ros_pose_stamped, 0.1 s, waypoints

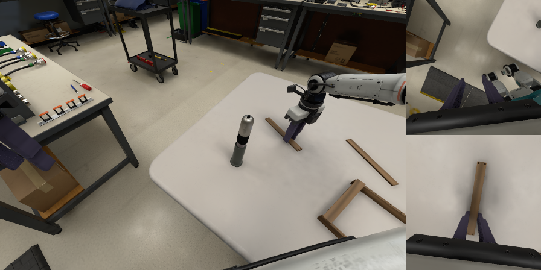R 512 -483 16, -1 0 -100, 17 -98 0, 24. L 385 263 283, 0 0 -100, -26 -97 0, 52. Base. Head -13 48. Camera 147 -18 546, 65 -15 -74, -23 -97 0
right_pose: {position: {x: 0.5123, y: -0.4835, z: 0.0163}, orientation: {x: 0.996, y: 0.087, z: -0.003, w: 0.002}}
right_gripper: {position: 0.0237}
left_pose: {position: {x: 0.3849, y: 0.2629, z: 0.2826}, orientation: {x: 0.991, y: -0.131, z: -0.002, w: 0.000}}
left_gripper: {position: 0.0516}
base: {forward: 0.0000, left: 0.0000, turn_left: 0.000}
head: {pan: -0.227, tilt: 0.838}

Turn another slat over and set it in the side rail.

right_pose: {position: {x: 0.5124, y: -0.4835, z: 0.0266}, orientation: {x: 0.996, y: 0.087, z: -0.003, w: 0.001}}
right_gripper: {position: 0.0000}
left_pose: {position: {x: 0.3838, y: 0.2633, z: 0.2826}, orientation: {x: 0.991, y: -0.131, z: -0.001, w: 0.000}}
